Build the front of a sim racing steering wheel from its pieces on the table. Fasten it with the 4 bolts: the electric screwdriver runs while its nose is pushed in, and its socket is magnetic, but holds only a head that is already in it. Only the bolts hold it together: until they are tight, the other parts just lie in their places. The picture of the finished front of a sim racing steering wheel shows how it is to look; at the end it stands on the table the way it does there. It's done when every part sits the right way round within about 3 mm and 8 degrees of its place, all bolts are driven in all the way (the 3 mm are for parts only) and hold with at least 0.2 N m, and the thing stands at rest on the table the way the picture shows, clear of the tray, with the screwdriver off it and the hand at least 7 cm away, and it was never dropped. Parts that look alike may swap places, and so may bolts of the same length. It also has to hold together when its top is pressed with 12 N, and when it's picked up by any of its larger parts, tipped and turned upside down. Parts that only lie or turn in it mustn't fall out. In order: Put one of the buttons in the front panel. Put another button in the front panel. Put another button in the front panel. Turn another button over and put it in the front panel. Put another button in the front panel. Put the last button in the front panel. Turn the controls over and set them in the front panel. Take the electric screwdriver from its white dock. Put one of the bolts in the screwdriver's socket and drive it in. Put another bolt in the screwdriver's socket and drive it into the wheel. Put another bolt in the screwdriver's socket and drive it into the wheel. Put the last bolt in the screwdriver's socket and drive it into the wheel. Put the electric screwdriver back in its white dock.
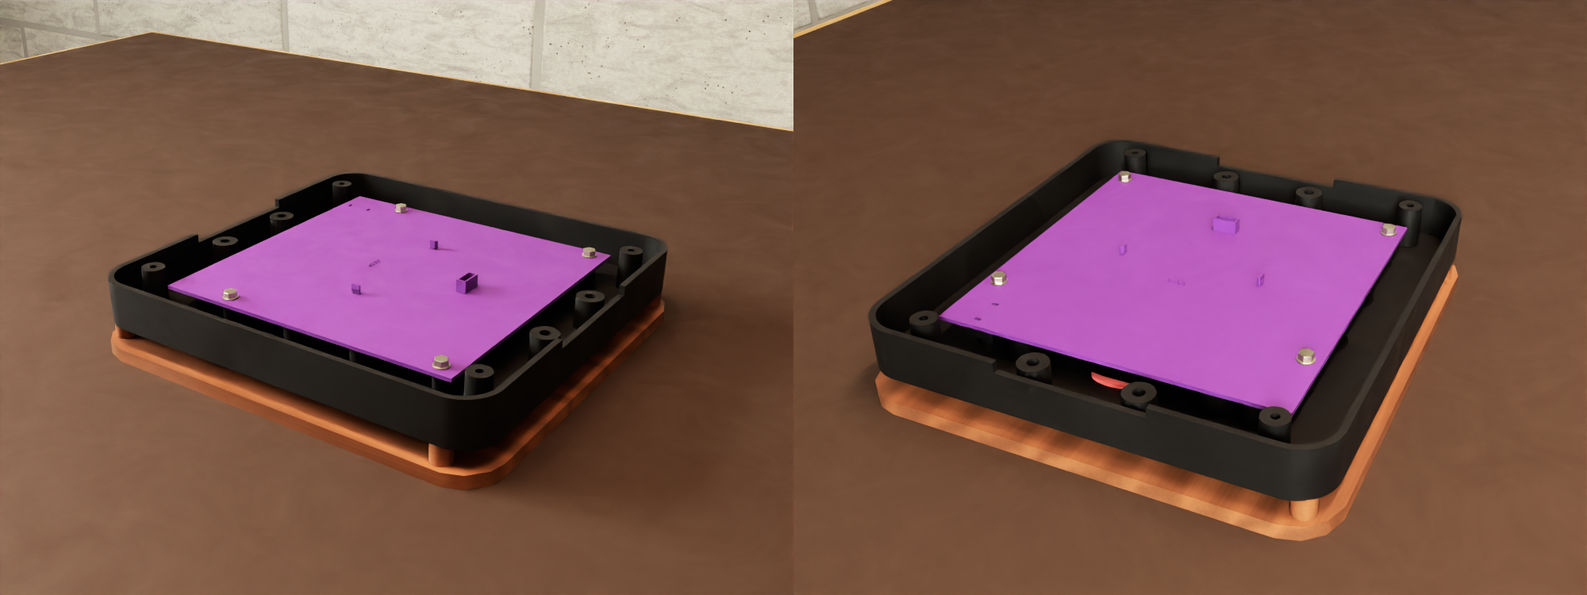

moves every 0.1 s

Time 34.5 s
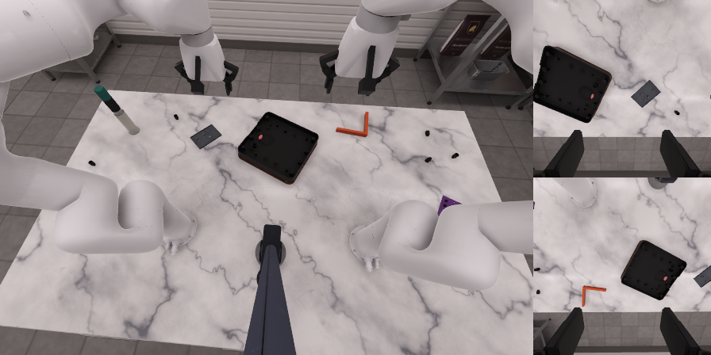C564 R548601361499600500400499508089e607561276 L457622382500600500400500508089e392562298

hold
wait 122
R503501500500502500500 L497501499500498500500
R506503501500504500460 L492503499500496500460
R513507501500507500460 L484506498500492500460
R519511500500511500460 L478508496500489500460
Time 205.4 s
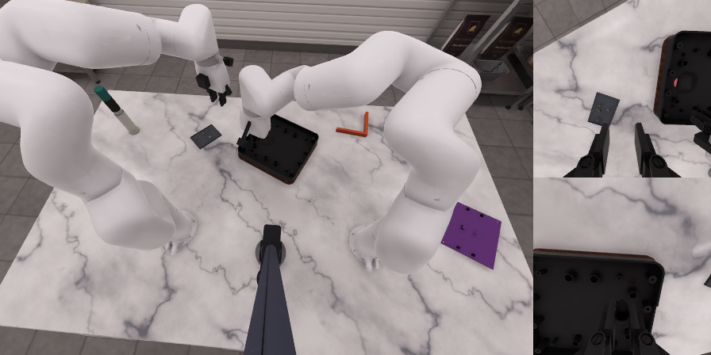C564 R486673376500600500411500545015e555567308 L453651404500600500587500451033e421557307

R485521502500498500500
R493523500
R498521501
R500516501
R500510501
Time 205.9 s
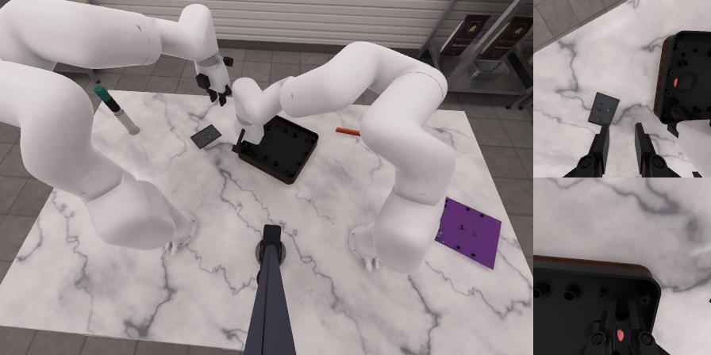C564 R482684376500600500410500544015e549572312 L453651404500600500587500451033e421557307

R501506500
R501502500
hold
hold
R500500500
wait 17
R500501500
R501502500
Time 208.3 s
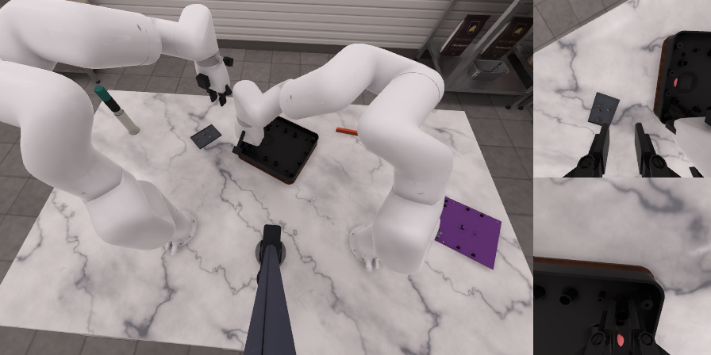C564 R482685376500600500410500544015e549572313 L453651404500600500587500451033e421557307

R501504500
R501505500
R501506500
R500505500
R501505500
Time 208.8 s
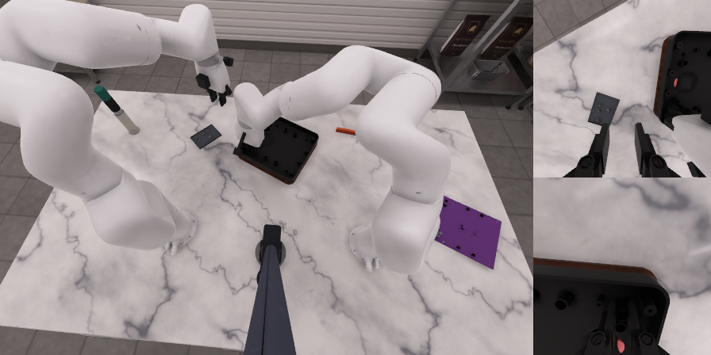C564 R482688376500600500410500544015e548573313 L453651404500600500587500451033e421557307

R501504500
R501503500
hold
hold
R500500500
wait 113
R501500500500500500514
R501500500500499500504
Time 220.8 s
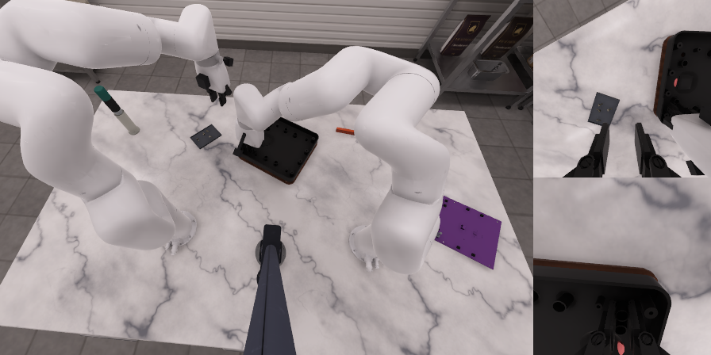C564 R482688376500600500410500544017e548573314 L453651404500600500587500451033e421557307

hold
R500500500500500500500
hold
R500499500
R500496499
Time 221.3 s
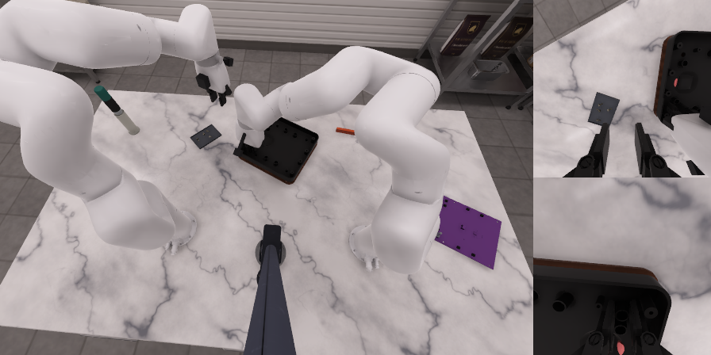C564 R482688376500600500410500543019e548573314 L453651404500600500587500451033e421557307

R501490499
R501482500500500500509
R507478500500502500500
R514476499500503500500
R525480497499506500500
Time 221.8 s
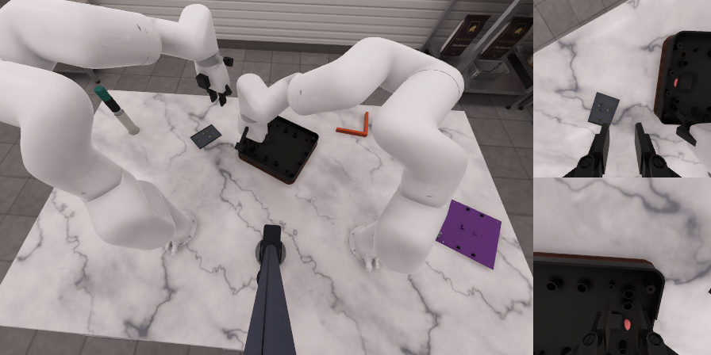C564 R487678376499600500411499546028e553569310 L453651404500600500587500451033e421557307

R536487493499508499500
R546493491499511499500
R549495490500512500500
R552498489499512499500
R552498487499512499500
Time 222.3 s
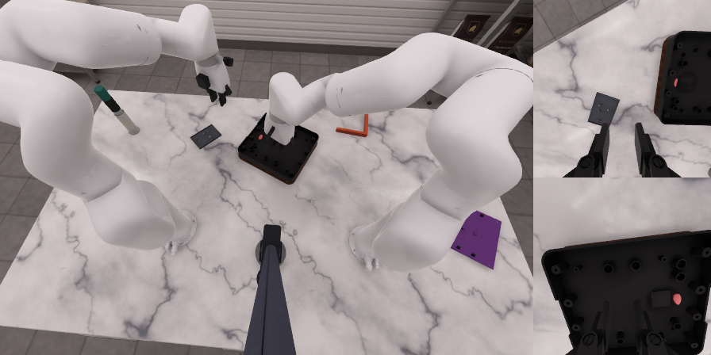C564 R511675371500600499423501563028e567561301 L453651404500600500587500451033e421557307

R551499488499513499500
R550499488499513499500
R550499490500512499500
R552498489500512500500
R553498488499512499500
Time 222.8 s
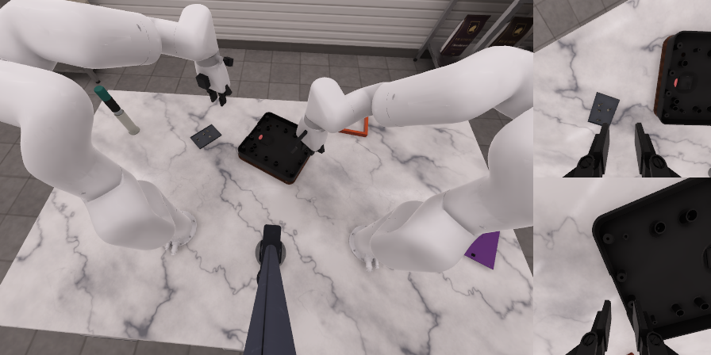C564 R539674364500600499439501579028e582557290 L453651404500600500587500451033e421557307

R553498489499512499500
R551498490499512499500
R552498489499513499500e524503475
R549498488500512499500
R551499488500513499500
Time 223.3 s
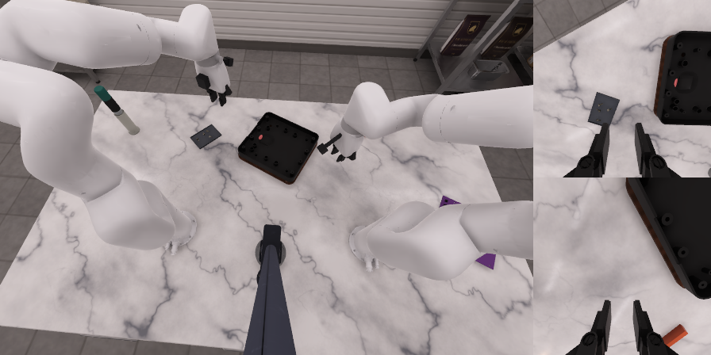C564 R566673358501600498459502591028e595558276 L453651404500600500587500451033e421557307

R551499489499513499500
R553498490499513499500
R553497490499512498500
R553496491500512498500
R551497488500512498500
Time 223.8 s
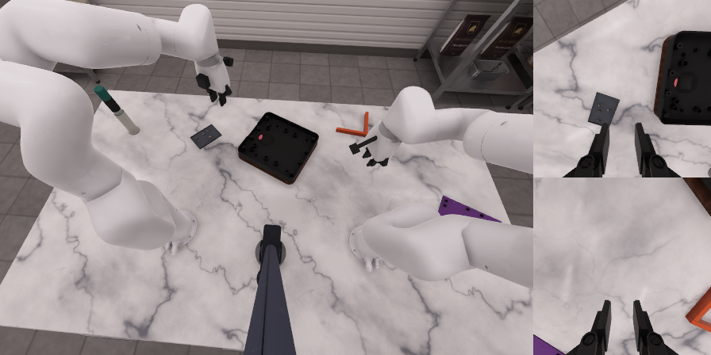C564 R590672354501600497478503598028e598561262 L453651404500600500587500451033e421557307

R549498486500513498500
R546498481499513498500
R546496476499513499500
R544496471499512499500
R542498469500512498500
